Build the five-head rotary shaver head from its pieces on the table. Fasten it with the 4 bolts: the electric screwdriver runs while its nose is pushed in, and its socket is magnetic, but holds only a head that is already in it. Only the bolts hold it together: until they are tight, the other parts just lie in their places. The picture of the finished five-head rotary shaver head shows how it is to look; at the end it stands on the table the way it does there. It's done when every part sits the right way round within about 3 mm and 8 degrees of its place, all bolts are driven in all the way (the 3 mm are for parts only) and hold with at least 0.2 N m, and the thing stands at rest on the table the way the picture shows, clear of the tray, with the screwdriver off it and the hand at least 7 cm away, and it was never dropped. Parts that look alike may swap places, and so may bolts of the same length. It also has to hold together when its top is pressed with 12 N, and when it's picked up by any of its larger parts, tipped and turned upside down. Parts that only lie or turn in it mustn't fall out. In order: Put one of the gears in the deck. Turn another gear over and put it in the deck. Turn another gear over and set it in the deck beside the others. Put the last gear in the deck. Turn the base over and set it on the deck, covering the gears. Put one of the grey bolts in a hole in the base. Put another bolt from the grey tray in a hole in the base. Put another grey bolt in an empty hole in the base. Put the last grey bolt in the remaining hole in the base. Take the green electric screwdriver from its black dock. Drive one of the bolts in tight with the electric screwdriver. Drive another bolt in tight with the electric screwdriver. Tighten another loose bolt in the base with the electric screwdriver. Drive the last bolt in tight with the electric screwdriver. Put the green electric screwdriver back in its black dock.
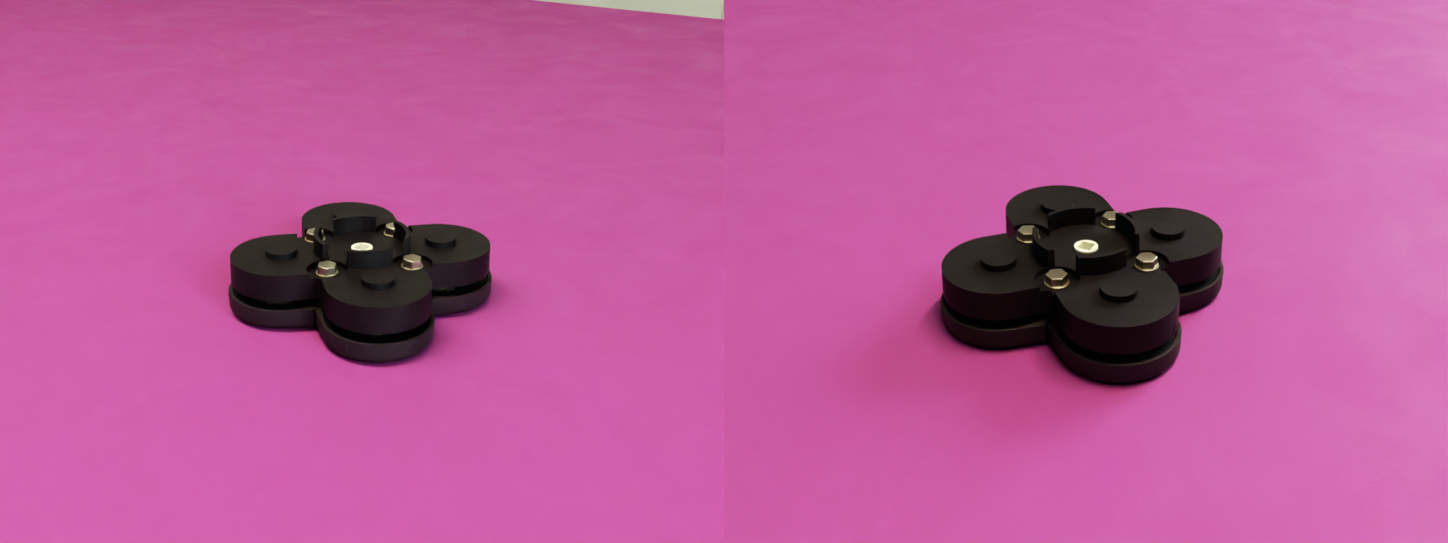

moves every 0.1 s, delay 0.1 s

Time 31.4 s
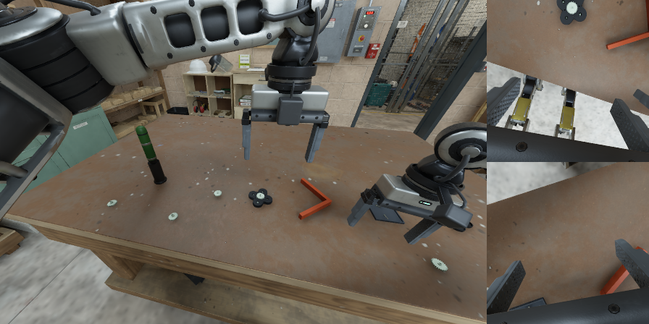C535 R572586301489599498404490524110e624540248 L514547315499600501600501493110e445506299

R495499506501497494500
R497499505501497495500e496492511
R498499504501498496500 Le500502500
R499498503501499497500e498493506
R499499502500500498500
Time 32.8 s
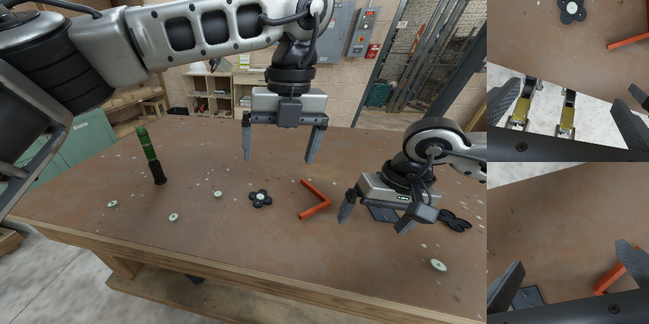C535 R569586304500600500402500520110e621537254 L514548315500600501600500493110e444506300

R486502511500500500493 L486509503499500494483
R476503519 L476515506499500489500
R468504524500500500489 L468520507499500485484
R463505528 L463523508499500483500
R462506529501500500494 L462525507498500483485
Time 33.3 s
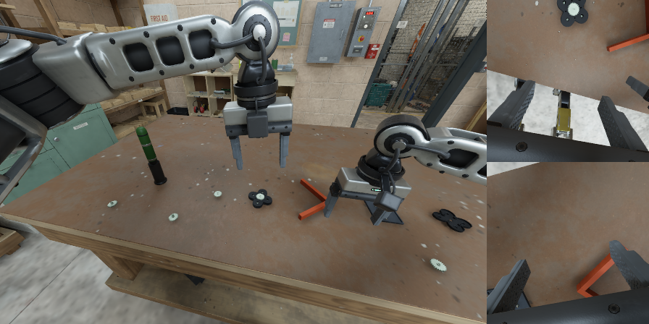C535 R558587312500600499402500520098e612538269 L503555317518598500598482493075e420517300

R463505530 L462526507498500483500
R463504530500500500494 L462525506498500482485
R462504529 L461524507498500482500
R462505529501499500494 L460524508499500482485e453528464
R462505529 L460524507499500483500
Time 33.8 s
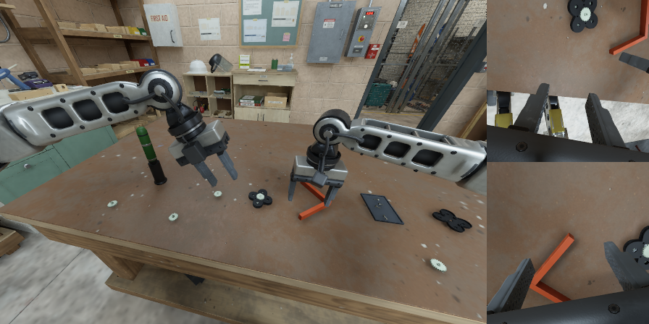C535 R538590328500600499402500520079e593539287 L482569321549587497587451494032e391535285

R461505529501500500495 L461524506498500484491
R461505529 L467523507498500486500
R464506527500500500496 L475521506499500489500
R470509523 L486516504500500493500
R477511518 L494511502
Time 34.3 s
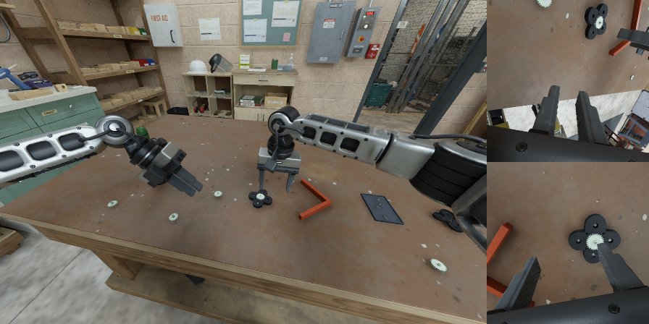C535 R518593343500600499402501519071e570540296 L465581324569572495572431495021e380544271

R487510512 L499506500
R495508506 L500502500500500500503
hold
L500500500500500500497
hold
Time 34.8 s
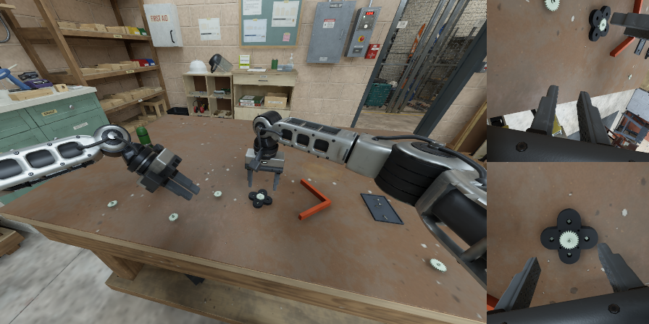C535 R513597347500600499402500519071e565542297 L464583324570571495571429495024e380544271

hold
hold
hold
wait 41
R504498496501500503500 L502502503499499503500
R509496491501499507500 L503504508497496507500
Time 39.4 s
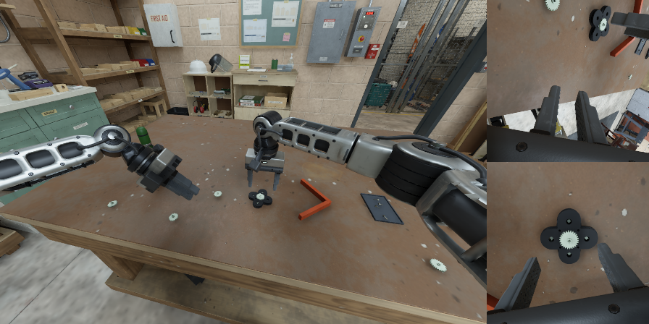C535 R513597346499600500402499519071e567542297 L464583325569572495572431496020e380544272

R519493484501498513500 L506507515494492512500
R525490478502497518500 L507510520493489517500
R530487473502496522500 L508511524493486521500
R531485471502496524500 L508511525493485522500e532485533
R532485471502497524500 L508511526494484522500
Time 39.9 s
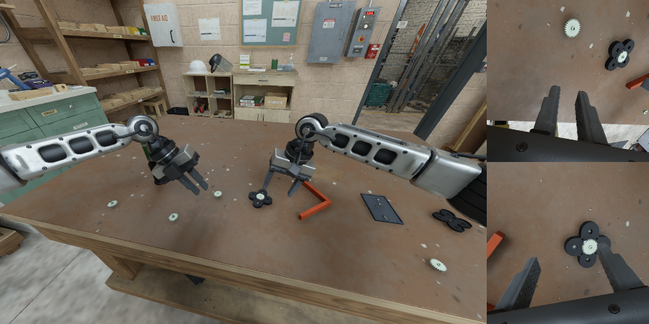C535 R526592335466594503407466513071e597547284 L468589335545589497588457520020e392541286

R532485470503497523500 L509512525495483522500
R531487470503496522500 L509512526497482522500
R529485473503497521500 L508510526498483521500
R523488479503498517500 L506511523499485518500
R515492486502498512500 L504512518500488515500
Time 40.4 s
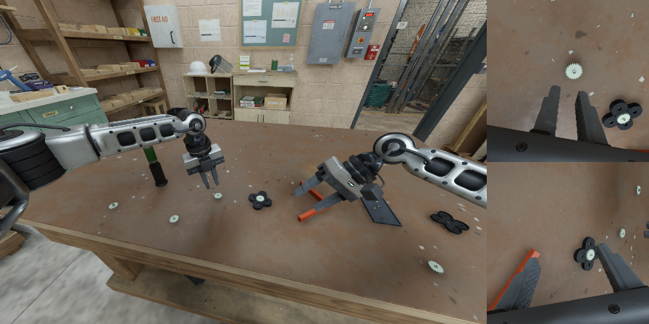C535 R541586321433574506426433506071e618551258 L472596349509600499587493549020e414537301

R507496493 L502512511501492509500
L501510505501496504500
L500507502
hold
hold
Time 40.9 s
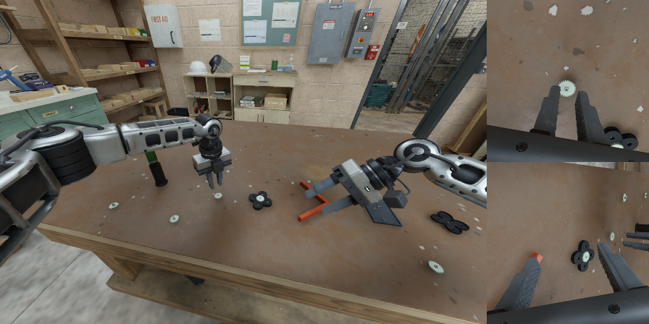C535 R543585319430571505429430505071e619551255 L473601352500600500583500556020e420538303

hold
hold
hold
R500500500500500501500
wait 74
L500500500500499501505
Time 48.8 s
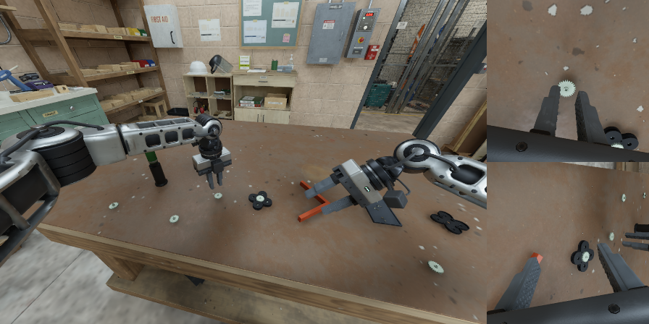C535 R543585319429570505430429505071e620551254 L473601352500600500583500555020e420538303

L500501499500495501500
L500503499500490500500
L500505498500483499500
L500507498500476500505
L501508498500472500500
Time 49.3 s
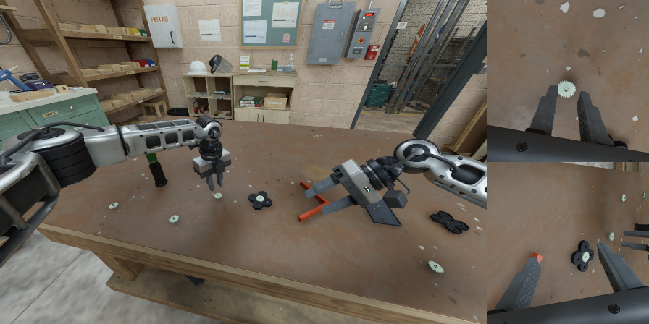C535 R543585319429570505430429505071e620551254 L473602351500600500567500574030e420539303

L501509497500470500504
L501508497500471500500
L500507498500473500500
L500505499500479500500
L500503499500486500500
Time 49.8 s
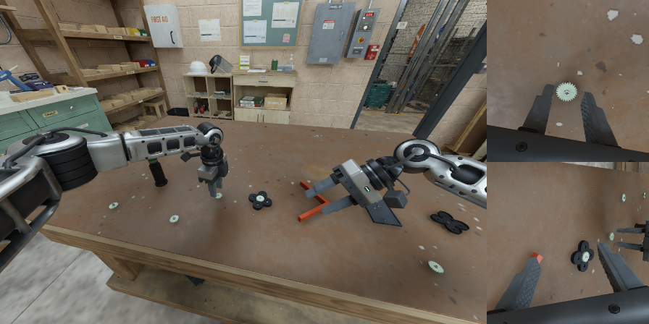C535 R543585319429570505430429505071e620551254 L473606350500600500524500597034e420541302

L500502499500493500500
L500501500500498500505
hold
hold
L500499500500500500497
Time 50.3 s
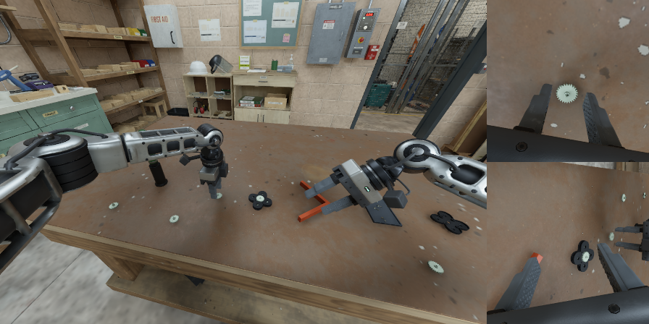C535 R543585319429570505430429505071e620551254 L473607350500600500518500598039e420541302

hold
hold
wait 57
L500502500
L501504500500500500503
L501507499
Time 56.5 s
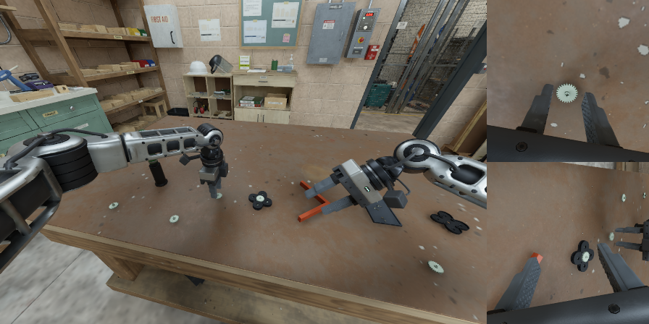C535 R543585319429570505430429505071e620551254 L473607350500600500518500598036e420541303

L500508500500500500494
L500509500
L500508500
L500505499
L500502499
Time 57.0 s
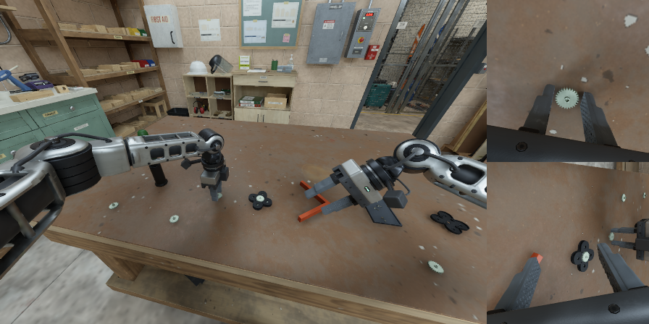C535 R543585319429570505430429505071e620551254 L473611350500600500518500598033e420543302

hold
L500501500
L500500500500500500467
L500500500
hold
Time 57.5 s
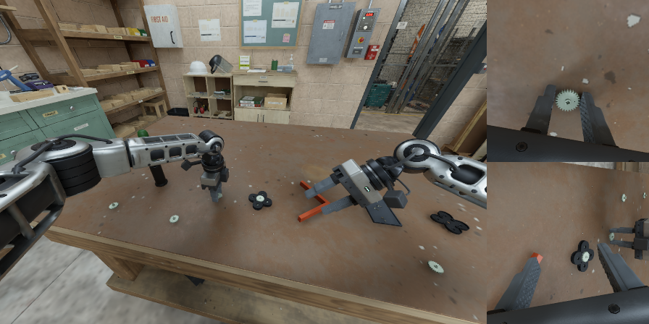C535 R543585319429570505430429505071e620551254 L473612350500600500518500598026e420543302

hold
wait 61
L500500500500500500514
L500500500500500500507
hold
hold
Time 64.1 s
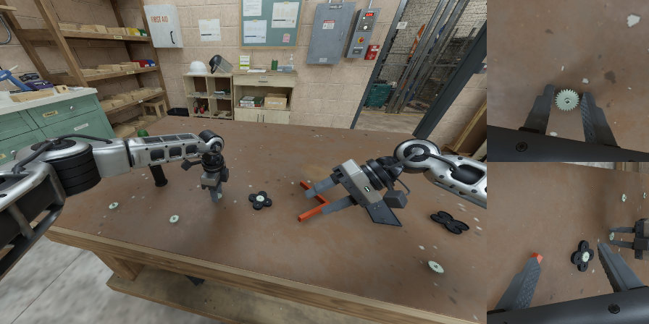C535 R543585319429570505430429505071e620551254 L473612350500600500518500598033e420543302

hold
hold
hold
hold
hold
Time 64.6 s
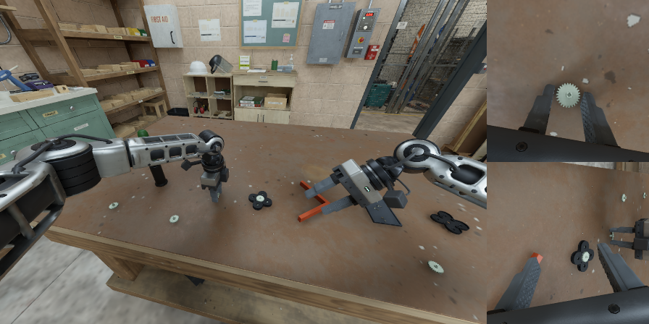C535 R543585319429570505430429505071e620551254 L473612350500600500518500598033e420543302

hold
hold
hold
hold
hold
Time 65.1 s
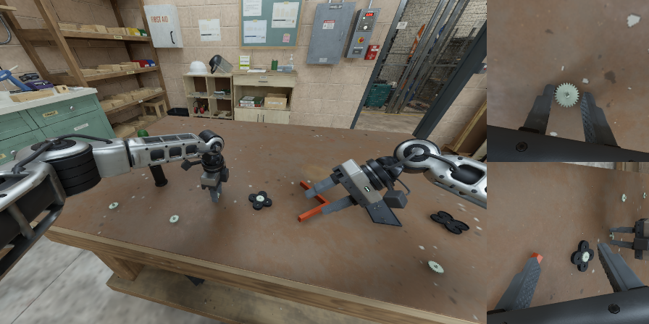C535 R543585319429570505430429505071e620551254 L473612350500600500518500598033e420543302

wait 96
L500500500500500500509
hold
hold
hold
L500499500500500498500
L500498500500500495500
L499497500499499489500
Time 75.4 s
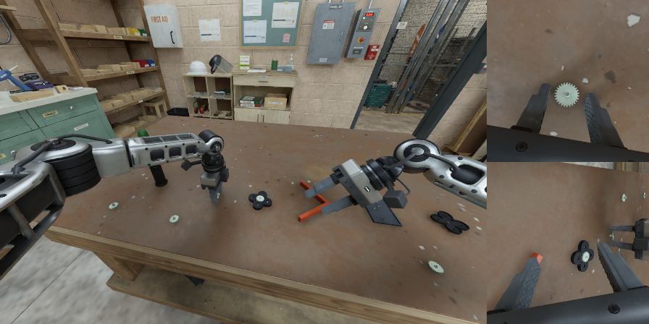C535 R543585319429570505430429505071e619551254 L473611350502600500518500598042e419544302

L498495499497498484500
L497495499497497480500
L496496499497497477500
L494496500496497477500
L494496501496498478500
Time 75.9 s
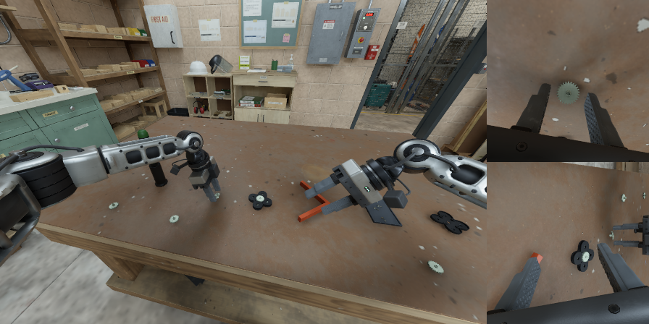C535 R543585319429570505430429505071e620551254 L472609349534594496514499599042e406549295

L495497501497498482500
L496499499498499487500
L498499500499499492500
hold
hold
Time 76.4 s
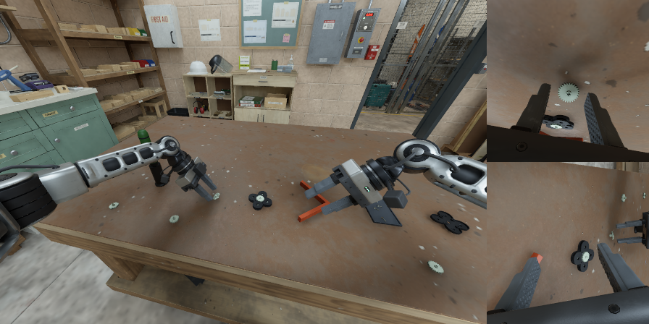C535 R543585319429570505430429505071e620551254 L470608349557582494511500599042e401554291

hold
hold
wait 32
L500500500500500500497
L501501499500501500507
L503503499501501500504
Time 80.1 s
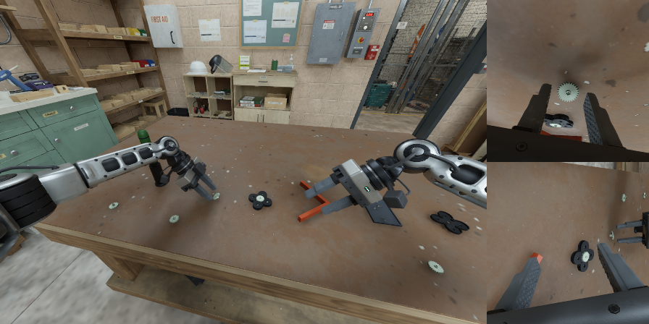C535 R543585319429570505430429505071e620551254 L470608349557582494511500599039e401554291

L505505500503502500500
L506507500504503501500
L506507500503502501500
L505506500502501501500
L503503500501501500500
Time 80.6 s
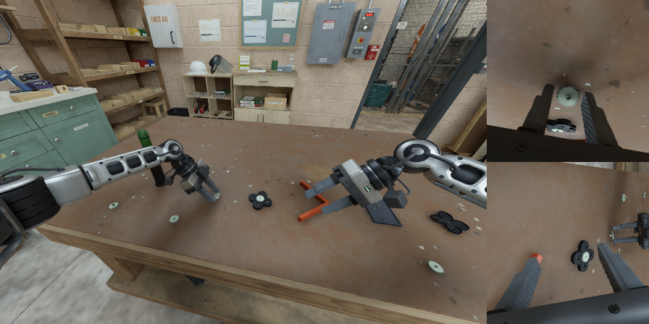C535 R543585319429570505430429505071e620551254 L472611349555583496515495599034e403555292

L502501500501501500503
L501501500500500500500
hold
L500501500500500500495
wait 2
L500501500500500500505
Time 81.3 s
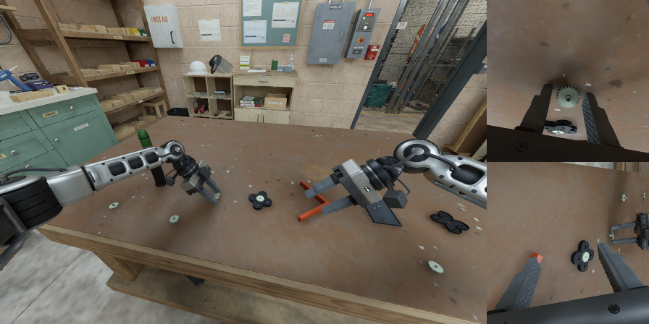C535 R543585319429570505430429505071e620551255 L473611349555583496516495599037e403555292

hold
hold
hold
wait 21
L500500500500500500497
hold
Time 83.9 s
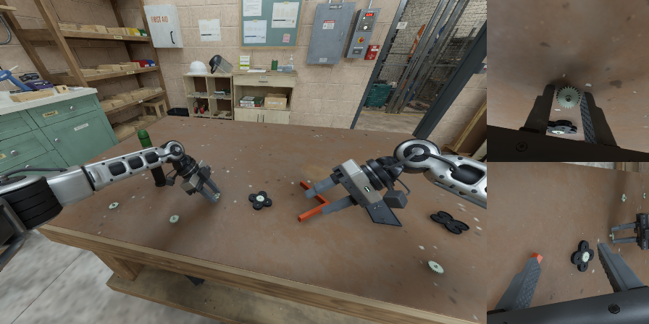C535 R543585319429570505430429505071e620551255 L473611349555583495516495599029e403555292

L500500501500500500497
hold
hold
hold
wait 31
L500500500500500500490
